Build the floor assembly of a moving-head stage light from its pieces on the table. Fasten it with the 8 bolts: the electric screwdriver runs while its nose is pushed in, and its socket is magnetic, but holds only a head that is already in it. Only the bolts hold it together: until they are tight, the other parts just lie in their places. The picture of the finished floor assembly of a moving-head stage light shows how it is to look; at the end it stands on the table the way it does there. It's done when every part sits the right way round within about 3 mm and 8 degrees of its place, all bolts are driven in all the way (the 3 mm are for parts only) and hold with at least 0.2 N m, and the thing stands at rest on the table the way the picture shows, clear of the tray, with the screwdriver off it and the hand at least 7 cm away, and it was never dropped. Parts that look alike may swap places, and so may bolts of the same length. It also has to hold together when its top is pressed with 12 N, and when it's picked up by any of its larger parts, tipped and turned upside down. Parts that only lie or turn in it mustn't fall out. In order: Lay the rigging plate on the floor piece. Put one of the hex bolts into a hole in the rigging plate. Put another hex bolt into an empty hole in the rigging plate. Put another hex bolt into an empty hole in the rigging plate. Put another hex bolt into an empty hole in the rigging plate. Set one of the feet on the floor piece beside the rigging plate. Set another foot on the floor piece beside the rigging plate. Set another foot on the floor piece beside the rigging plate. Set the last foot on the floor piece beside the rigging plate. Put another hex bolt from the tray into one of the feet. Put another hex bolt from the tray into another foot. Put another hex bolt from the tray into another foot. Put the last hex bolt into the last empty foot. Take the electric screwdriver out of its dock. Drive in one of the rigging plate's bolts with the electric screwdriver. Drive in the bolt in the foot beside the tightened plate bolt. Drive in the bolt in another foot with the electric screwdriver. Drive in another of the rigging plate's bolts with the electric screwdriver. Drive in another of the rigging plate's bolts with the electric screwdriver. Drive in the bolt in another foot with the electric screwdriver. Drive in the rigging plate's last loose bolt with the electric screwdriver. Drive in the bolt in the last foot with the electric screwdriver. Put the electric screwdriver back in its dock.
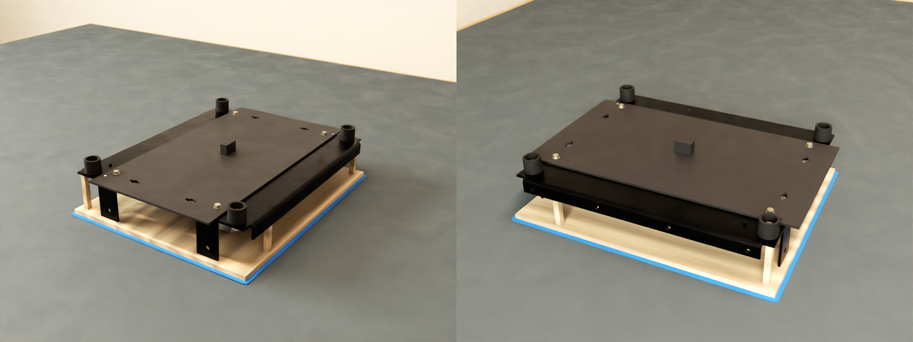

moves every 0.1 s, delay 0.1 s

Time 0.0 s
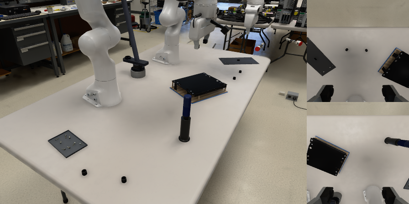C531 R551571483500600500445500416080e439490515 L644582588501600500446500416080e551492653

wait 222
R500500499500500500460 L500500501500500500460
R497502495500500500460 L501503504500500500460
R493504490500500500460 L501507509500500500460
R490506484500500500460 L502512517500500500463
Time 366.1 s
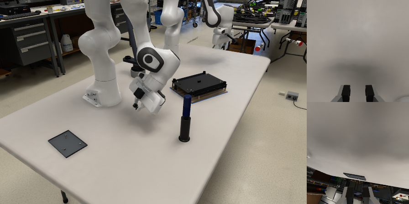C531 R474635456438576481550520416014e456493498 L626626648501600500420501439025e548491665

R455501470491514505500
R455502470492514505500
R455502469492515505500
R455503468493515505500
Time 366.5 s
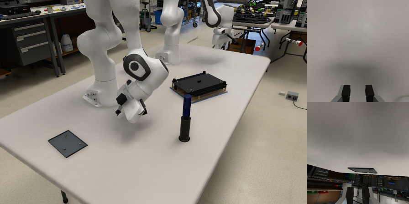C531 R455636444429569487529513405014e456495492 L626626648501600500420501439025e548491665

R454503468493514504500
R454503468494514504500
R454503468494515504500
R453503468495515504500
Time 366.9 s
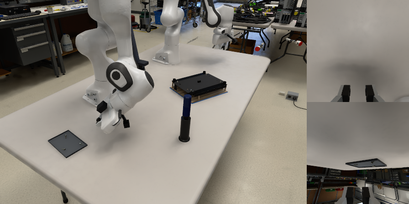C531 R436637431424565498508506400014e458498483 L626626648501600500420501439025e548491665

R453505469496514504500e511515474
R454508469496513504500
R458512472497510503500
R465516477498507502500
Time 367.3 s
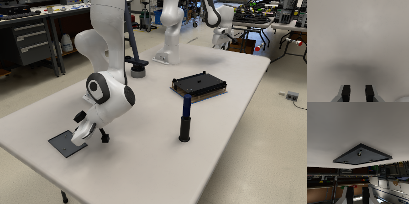C531 R417640419421561510488501401014e461506471 L626626648501600500420501439025e548491665

R475518483499504501500
R485518489499502501500
R492516494
R497514497
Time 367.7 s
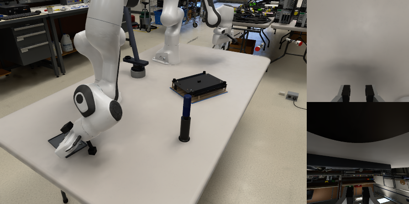C531 R410647415421560513483500401014e464513462 L626626648501600500420501439025e548491665

R499510499
R500506500
hold
hold
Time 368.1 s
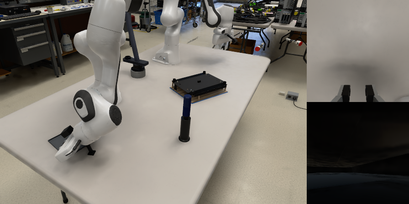C531 R409650414421560513484500401014e465516460 L626626648501600500421501439025e548491665

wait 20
R500501500
R500504499
R500505500
R500504500
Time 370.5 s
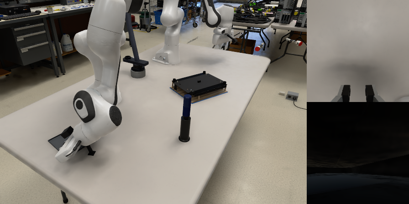C531 R409652414421560513484500401014e466517460 L626626648501600500420501439025e548491665

R500502500
hold
hold
R500500500500500500487
hold
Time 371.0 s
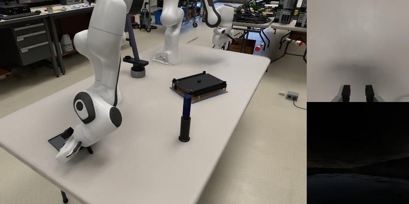C531 R409652414421560513484500401014e466517459 L626626648501600500420501439025e548491665

hold
hold
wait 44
R500497500
R500491500
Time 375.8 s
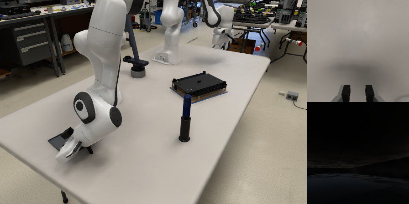C531 R409652414421560513484500401006e466517459 L626626648501600500420501439025e548491665

R502484502
R505479505501499500500
R512476511503498500500
R522474520505497501500
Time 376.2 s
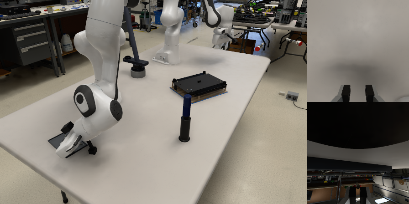C531 R412644417421560512486501401006e463510466 L626625648501600500421501439025e548491665

R530477528508495502500
R535482533511492503500
R537488537514491503500
R539491539516491502500
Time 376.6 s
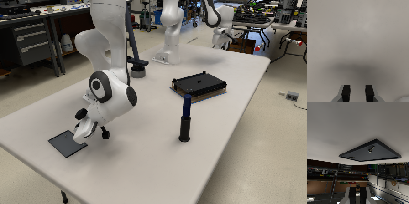C531 R426636430418556512496515401006e460501478 L626626648501600500420501439025e548491665

R540494539517491501500
R540496539518491499500
R539498539518491498500
R538500539518492496500
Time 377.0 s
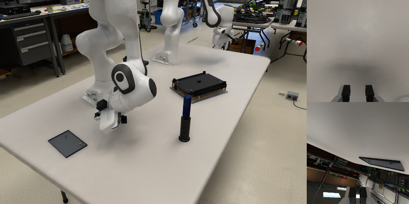C531 R442634445417554513511539408006e461498486 L626626648501600500420501439025e548491665

R538500539518492495500
R537499539518492494500
R538498539517492492500
R537499539517492491500
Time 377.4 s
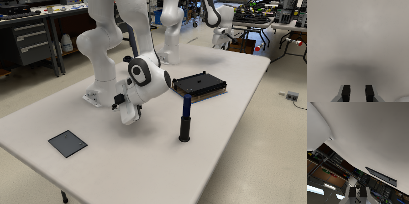C531 R458633462420557516526558423006e462496492 L626626648501600500420501439025e548491665

R537500539518491490500
R537500540518491488500
R538499541518492487500
R539499541517492485500
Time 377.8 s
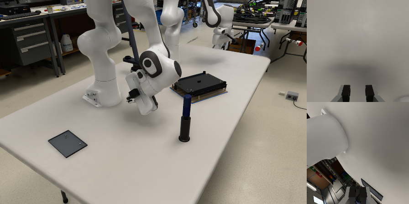C531 R473633478427565521546569444006e461495499 L626626648501600500421501439025e548491665

R539499542517491484500
R538499542517491483500
R538499542517491481500
R539499542516491480500
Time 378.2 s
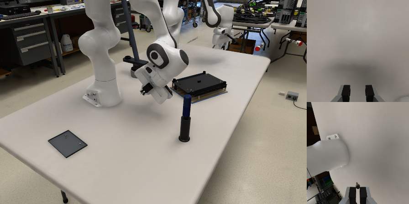C531 R489632495440575528569566469006e459493505 L626626648501600500420501439025e548491665

R539499542515490478500
R537499542514490477500
R535499541513490476500
R533499540512490475500
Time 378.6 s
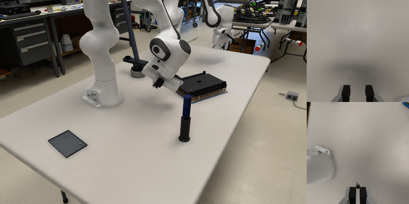C531 R505632512461585535590544493006e456492510 L626626648501600500420501439025e548491665

R532500539512491475500
R532499539511491475500
R533499539509491475500
R534498540507492477500
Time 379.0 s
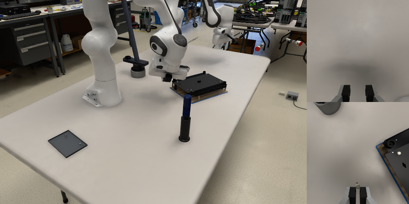C531 R518632529487589545599509511006e456492514 L626626648501600500420501439025e548491665

R531500538505495482500
R526502534503497487500
R519505526502498492500
R513508518501499496500
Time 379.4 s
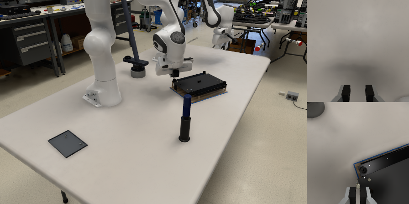C531 R529632542502588548598489517006e462494517 L626625648501600500420501439025e548491665

R507510511
R503511505
R501510502
R500508501
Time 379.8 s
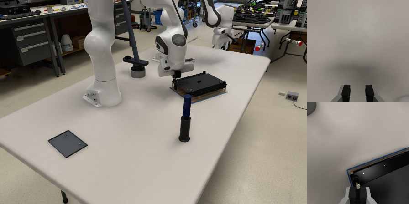C531 R531636545502587549598488517006e468496517 L626625648501600500420501439025e548491665

R500505501499500500500
hold
hold
hold
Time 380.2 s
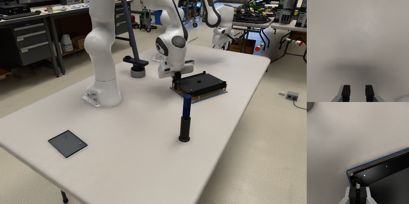C531 R531638545502588548598488517006e470497517 L626626648501600500420501439025e548491665

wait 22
R500501500
R499502500
R499502500
R499502500
R500502500
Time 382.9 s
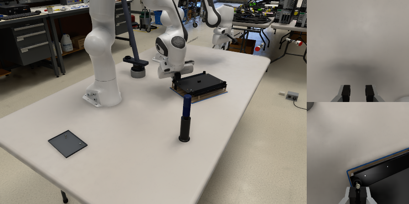C531 R531638545502588548598488517006e470497517 L626626648501600500420501439025e548491665

R500502500
R500502500
hold
R500501500
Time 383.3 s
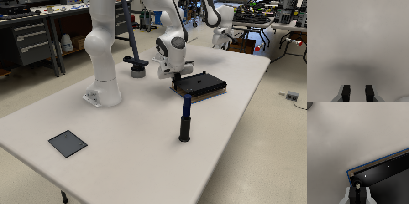C531 R531639545502588548598488517006e471497517 L626626648501600500420501439025e548491665

hold
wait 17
R500500500500500500515
R500500500500500500507
hold
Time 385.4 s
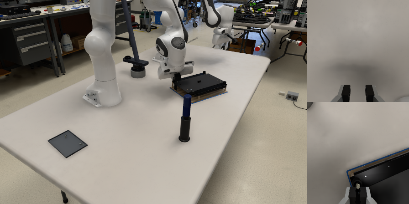C531 R531639545502588548598488517014e471497517 L626626648501600500420501439025e548491665

hold
hold
hold
hold
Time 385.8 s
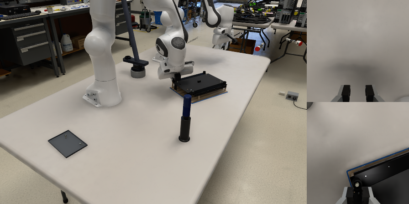C531 R531639545502588548598488517013e471497517 L626626648501600500420501439025e548491665

hold
hold
hold
hold
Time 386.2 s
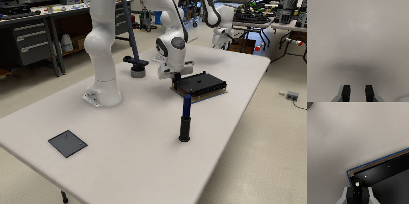C531 R531639545502588548598488517013e471497517 L626626648501600500420501439025e548491665

hold
hold
hold
hold
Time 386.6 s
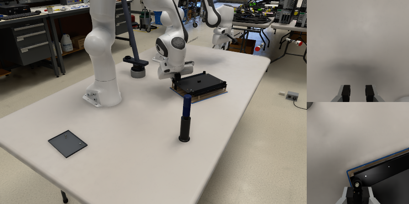C531 R531639545502588548598488517013e471497517 L626626648501600500420501439025e548491665

hold
hold
hold
hold
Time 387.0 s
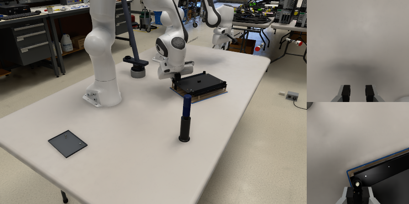C531 R531639545502588548598488517013e471497517 L626626648501600500420501439025e548491665

hold
hold
hold
hold
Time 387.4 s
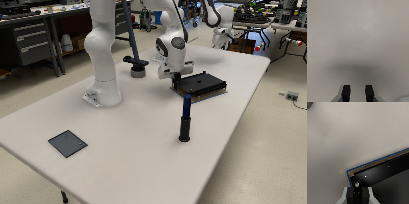C531 R531639545502588548598488517013e471497517 L626626648501600500420501439025e548491665

hold
hold
hold
hold
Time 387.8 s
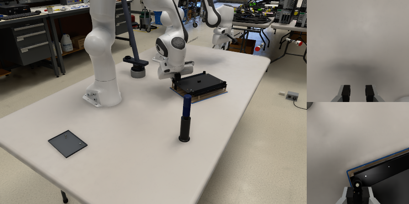C531 R531639545502588548598488517013e471497517 L626626648501600500420501439025e548491665

hold
hold
hold
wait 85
R500494499
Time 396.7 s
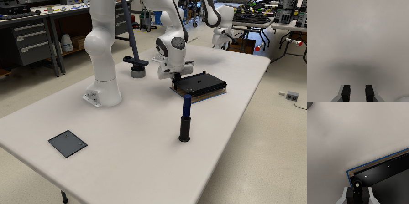C531 R531639545502588548598488517013e471497517 L626626648501600500420501439025e548491665

R500487497
R500484490500502500500
R499487481501504501500
R500490469502509502500
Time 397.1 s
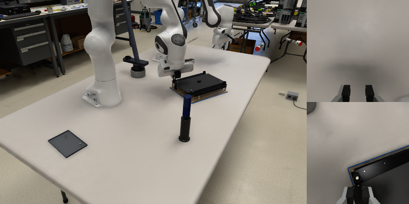C531 R531634541503587548598488514013e465495517 L626626648501600500421501439025e548491665

R500493460503515503500
R499497456504521504500
R497500458505525505500
R495502462506526506500
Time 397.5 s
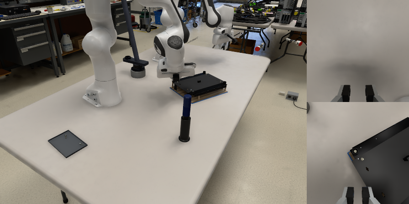C531 R530632524513585551599494486013e461493513 L626626648501600500420501439025e548491665

R495501465507527507500
R495501467508527508500
R494501467509526508500
R493502467509526508500
